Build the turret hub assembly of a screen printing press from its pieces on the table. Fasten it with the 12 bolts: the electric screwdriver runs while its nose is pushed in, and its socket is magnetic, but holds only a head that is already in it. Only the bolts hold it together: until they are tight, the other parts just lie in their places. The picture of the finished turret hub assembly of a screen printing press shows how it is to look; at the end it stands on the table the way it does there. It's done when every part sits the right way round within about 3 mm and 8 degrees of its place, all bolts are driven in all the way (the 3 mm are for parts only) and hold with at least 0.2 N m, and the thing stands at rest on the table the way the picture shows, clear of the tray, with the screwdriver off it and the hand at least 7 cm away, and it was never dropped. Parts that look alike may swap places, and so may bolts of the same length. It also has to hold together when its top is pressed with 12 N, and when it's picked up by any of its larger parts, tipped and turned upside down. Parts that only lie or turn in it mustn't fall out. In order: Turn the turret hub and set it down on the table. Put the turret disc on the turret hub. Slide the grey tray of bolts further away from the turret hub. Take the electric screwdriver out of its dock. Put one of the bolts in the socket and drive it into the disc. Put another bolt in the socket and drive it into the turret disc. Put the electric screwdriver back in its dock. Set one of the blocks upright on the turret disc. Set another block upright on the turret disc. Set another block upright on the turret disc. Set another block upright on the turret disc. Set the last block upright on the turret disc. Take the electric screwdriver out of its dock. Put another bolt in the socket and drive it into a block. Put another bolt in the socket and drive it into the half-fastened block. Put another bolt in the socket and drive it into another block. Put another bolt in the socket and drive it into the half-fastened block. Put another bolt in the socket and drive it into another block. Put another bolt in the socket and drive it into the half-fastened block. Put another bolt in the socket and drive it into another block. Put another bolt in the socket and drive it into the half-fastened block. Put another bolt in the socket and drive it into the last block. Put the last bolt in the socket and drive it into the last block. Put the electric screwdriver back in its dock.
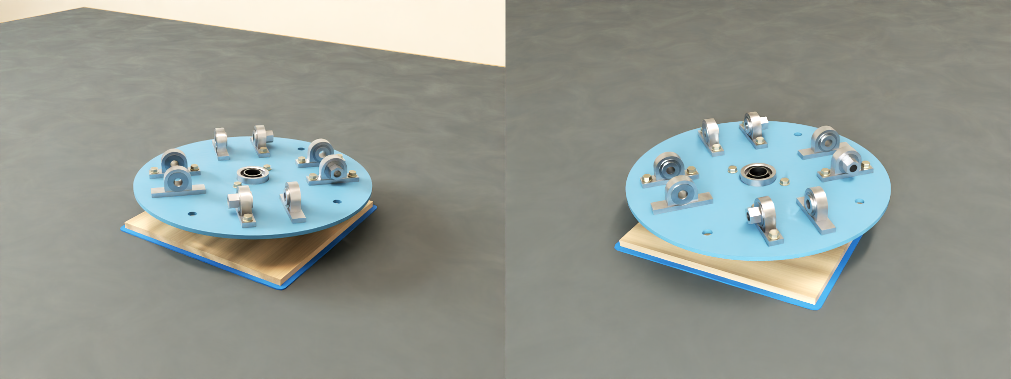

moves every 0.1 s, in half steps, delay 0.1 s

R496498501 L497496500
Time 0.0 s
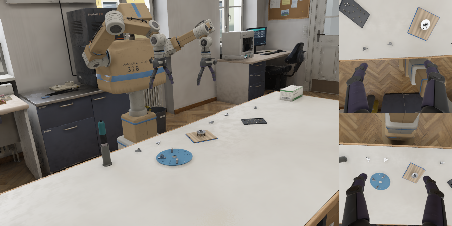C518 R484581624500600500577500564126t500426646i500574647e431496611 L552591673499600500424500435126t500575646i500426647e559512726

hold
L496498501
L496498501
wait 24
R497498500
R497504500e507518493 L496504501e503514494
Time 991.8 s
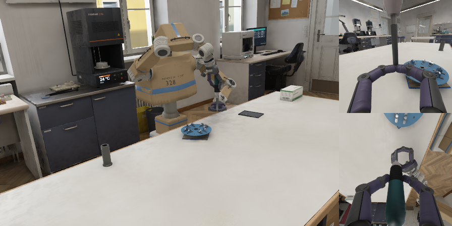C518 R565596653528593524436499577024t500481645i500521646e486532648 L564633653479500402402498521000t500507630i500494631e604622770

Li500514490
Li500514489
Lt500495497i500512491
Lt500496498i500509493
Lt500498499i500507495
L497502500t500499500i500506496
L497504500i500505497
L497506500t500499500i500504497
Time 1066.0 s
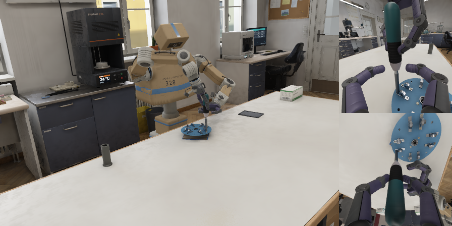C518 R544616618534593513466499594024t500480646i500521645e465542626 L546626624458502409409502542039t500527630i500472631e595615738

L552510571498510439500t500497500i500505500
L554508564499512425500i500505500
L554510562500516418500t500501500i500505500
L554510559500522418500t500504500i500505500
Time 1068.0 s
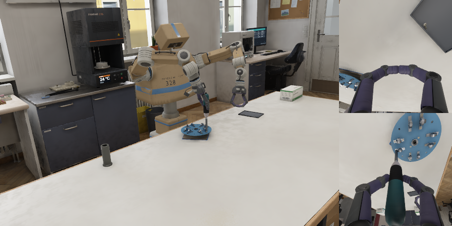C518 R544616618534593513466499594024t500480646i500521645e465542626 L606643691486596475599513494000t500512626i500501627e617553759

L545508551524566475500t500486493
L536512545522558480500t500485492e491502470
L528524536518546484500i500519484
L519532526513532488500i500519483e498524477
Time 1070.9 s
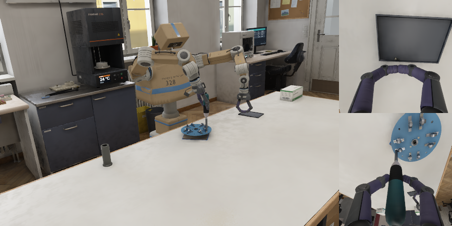C518 R544616618534593513466499594024t500480646i500521645e465542626 L618658704499600499582501443000t500511628i500500628e616561752

L500510503t500495498i500507495
L501506504i500506496
L504502507t500496498
L504500510i500506496
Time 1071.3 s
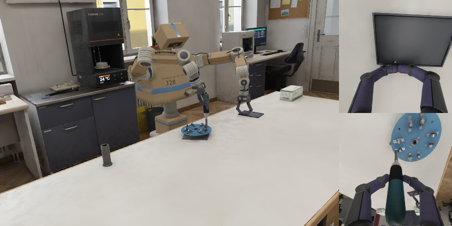C518 R544616618534593513466499594024t500480646i500521645e465542626 L619661704499600500582501443000t500511629i500500629e616563751

L504498510t500496498i500505496
L504498510i500505497
L504498510
L504498510i500505497
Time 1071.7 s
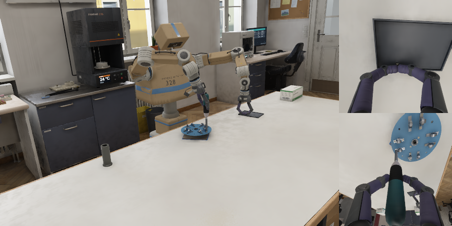C518 R544616618534593513466499594024t500480646i500521645e465542626 L620661706499600499582501443000t500511629i500499629e617563753

L507496510t500497498
L507496510
L507496510
L504498510
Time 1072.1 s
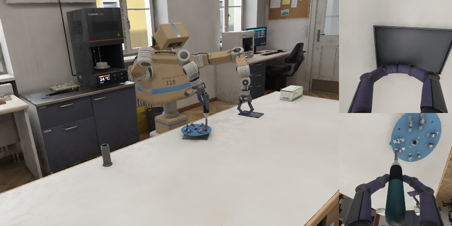C518 R544616618534593513466499594024t500480646i500521645e465542626 L622661708499600499582501443000t500512629i500499629e618563755

L505498512
L505498512
L504498510
L504498510
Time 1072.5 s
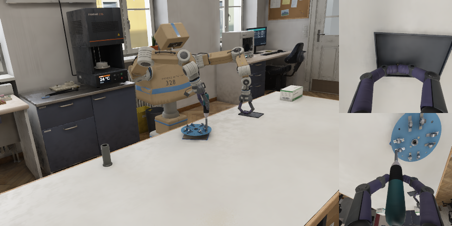C518 R544616618534593513466499594024t500480646i500521645e465542626 L623662710499600499582501443000t500512629i500499629e618563757

L502494509t500497499i500503498
L500486506t500498500i500497500
L499478501t500500501i500491502
L497474500i500490502
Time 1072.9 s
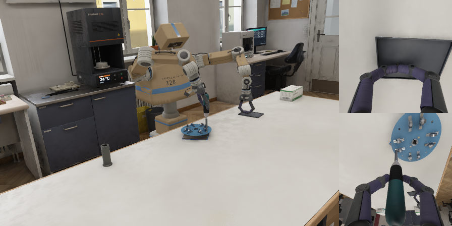C518 R544616618534593513466499594024t500480646i500521645e465542626 L624661712499600499582501443000t500512629i500498629e619563759

L497476500
L497480500
L497486500
hold
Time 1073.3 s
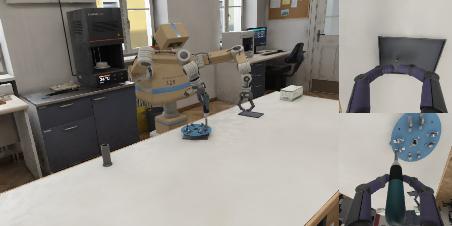C518 R544616618534593513466499594024t500480646i500521645e465542626 L624656711499600499582500443006t500512630i500489631e618561759

hold
hold
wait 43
L499500501
L503510500500498500500
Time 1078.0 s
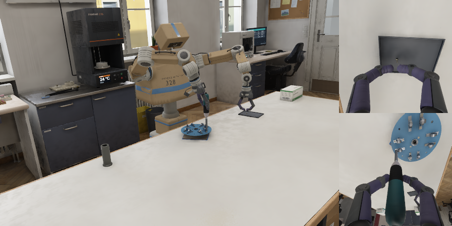C518 R544616618534593513466499594024t500480646i500521645e465542626 L624656711499600499582501443007t500512630i500489631e618560759

L506518500
L504518502499498499500
L501514501
L499510501
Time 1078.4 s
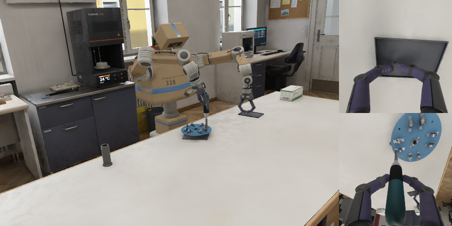C518 R544616618534593513466499594024t500480646i500521645e465542626 L625660711499600499583500444007t500512630i500488631e619562759

L500508500
L499506501
L496504501
L496502501
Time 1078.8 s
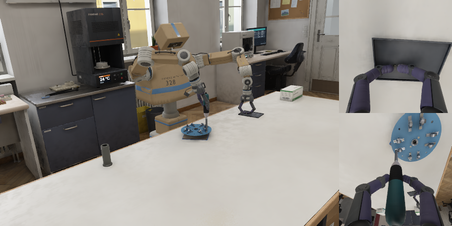C518 R544616618534593513466499594024t500480646i500521645e465542626 L625662711499600499583500444006t500512630i500489631e619564758

L499500501
Lt500501501
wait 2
L497500500i500499501
L496500498
L496500498501498501500
Lt500502501
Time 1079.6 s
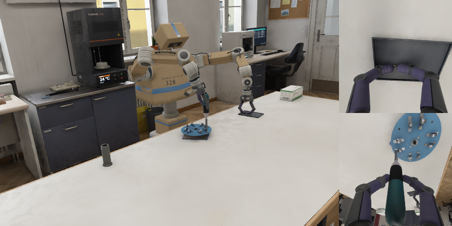C518 R544616618534593513466499594024t500480646i500521645e465542626 L625662711499600499583500444006t500511630i500489630e619564758

L496500501500500500500
Lt500497501i500504501
Lt500496501
L497500500i500504501
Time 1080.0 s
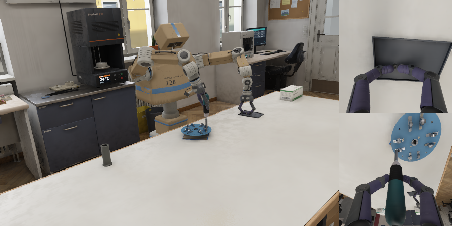C518 R544616618534593513466499594024t500480646i500521645e465542626 L625662711499600499583501444005t500511630i500490630e619564757

Lt500496500i500505500
Lt500501500i500501500
Lt500500499i500503498
Lt500498498i500504497
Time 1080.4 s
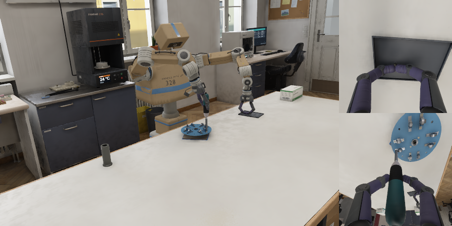C518 R544616618534593513466499594024t500480646i500521645e465542626 L625662711499600499583501444000t500508630i500494630e619564757

L499496501t500498499
L499494501
L497490503
L497486503i500504499
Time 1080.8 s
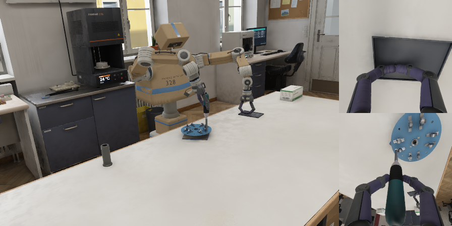C518 R544616618534593513466499594024t500480646i500521645e465542626 L625662711499600499583501444000t500508629i500494629e619564757

L499484501
L499482501
Lt500497499
hold
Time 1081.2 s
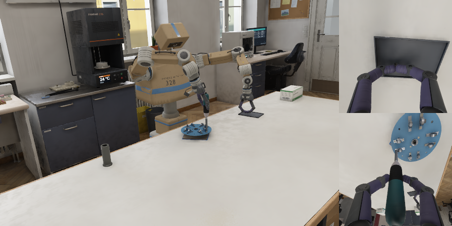C518 R544616618534593513466499594024t500480646i500521645e465542626 L625659711499600499583501444000t500508629i500494630e619563758

hold
L497496500i500504497
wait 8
R497494503 L499494501
R497492503 L497488500500498500500
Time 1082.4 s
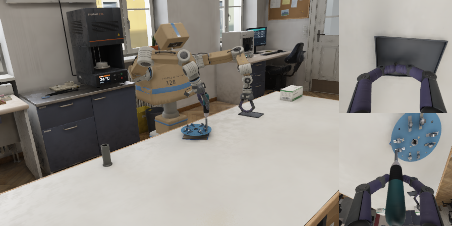C518 R544616618534593513466499594024t500480646i500521645e465542626 L625659711499600499583501444000t500507630i500494630e619563758

R497488503 L494482497499494501500
R497480503 L490476495496490501500
R497470503 L486474494493480504500
R498462504 L482476489487470507500
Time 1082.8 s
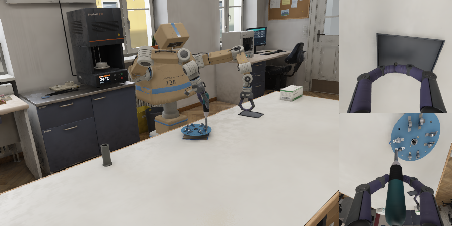C518 R544614618534593513466499594024t500480646i500521645e465541627 L624656710498600498585500448000t500507630i500494630e619561759

R502456509 L478482485484464509500
R506454516 L474488483484460509500
R515458527 L472490482484456512500
R520466539 L474490481484456512500
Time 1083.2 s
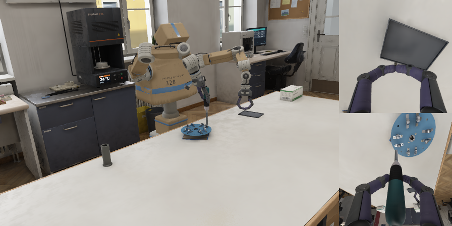C518 R545606620534593513466500594024t500480645i500521645e466537630 L620652707495599486596501472000t500507630i500494630e620562765

R525474548 L472492479482456513500
R526480552 L472492479484458515500
R529484555 L472492479484458518500
R528484553 L472490479484458518500
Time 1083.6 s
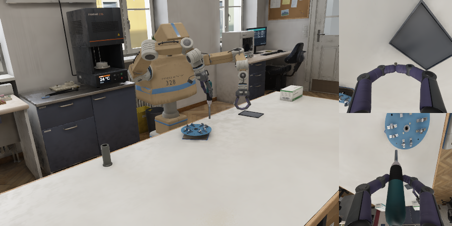C518 R551601630534593513466500594024t500480645i500521645e471534634 L614651702492596472599510504000t500507630i500494630e621566771

R528486553 L471490480484460521500
R526486552 L470492479485460522500
R526486549503500500500 L471492480485460522500
R524488546 L471490480485462522500e501514518
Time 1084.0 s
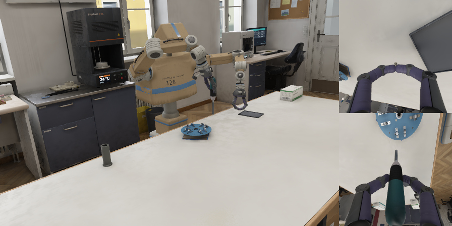C518 R558598641534593513466500594024t500480645i500521645e477533639 L608650697488590459591526532000t500507630i500494630e622570776

R521490543500500500500 L471492480485462525500
R516490535 L474492481486462526500
R512492527 L474492481486464529500
R508494520 L472492479486464532500
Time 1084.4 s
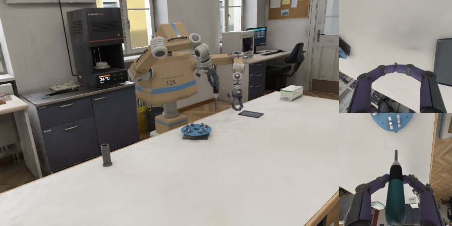C518 R563597650534593513466499594024t500480645i500521645e482532644 L602649692487583446572545552000t500507630i500494630e622573780

R504494513 L474492481487466531500
L472490482487468531500
R497496503 L471490480486468532500
L471490480487468533500
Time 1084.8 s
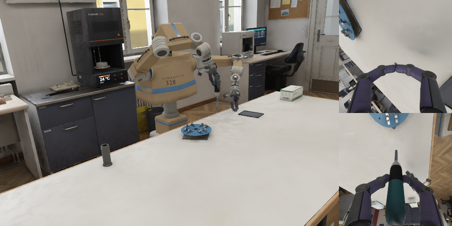C518 R565596653534593513466499594024t500480645i500521645e484532646 L597647687484574435544565563000t500507630i500494630e622578783

L472492479489468535500
R496496501 L472494479487472536500e499522501
L470494479487474536500
L471494480489474538500
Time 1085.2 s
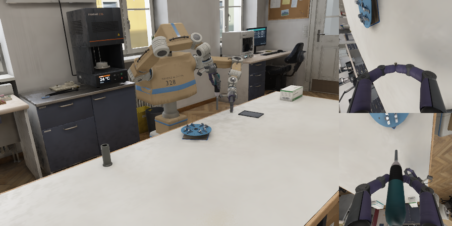C518 R565596653534593513466499594024t500480645i500521645e484532646 L591646682482563425510577563000t500507630i500494630e621583784

L471492480487474539500
L472492479489474541500
L471492478489478541500
L471492478489480541500
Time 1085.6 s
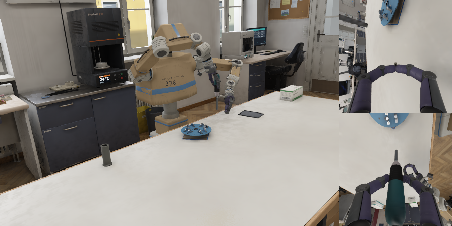C518 R565596653534593513466499594024t500480645i500521645e484532646 L585644677481551416475580555000t500507630i500494630e620589784

L471494480488480543500
L471494480490482545500
L471494478490484545500
L471492478490484542500
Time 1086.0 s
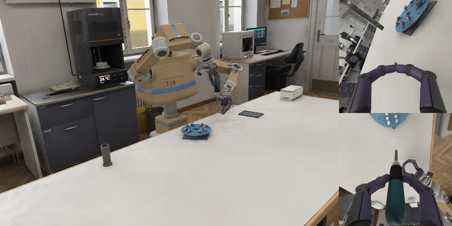C518 R565596653534593513466499594024t500480645i500521645e484532646 L579643672479538410443570543000t500507630i500494630e618597783

L470492479490486545500e484536482
L471492478490486545500
L472494479490488545500
L471494480491490546500
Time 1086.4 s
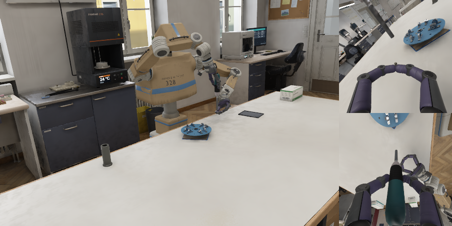C518 R565596653534593513466499594024t500480645i500521645e484532646 L574641667478524406419549531000t500507630i500494630e615605779

L471492480490494545500
L472492479490494545500
L474494478491494541500
L475496476492494535500e474534472
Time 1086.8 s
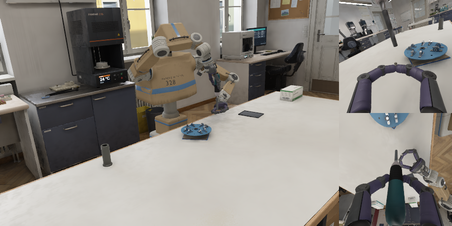C518 R565596653534593513466499594024t500480645i500521645e484532646 L568640662477510403405520524000t500507630i500494630e610615776

L477496475495496527500
L484496474497498517500
L487496477498498510500
L491498481
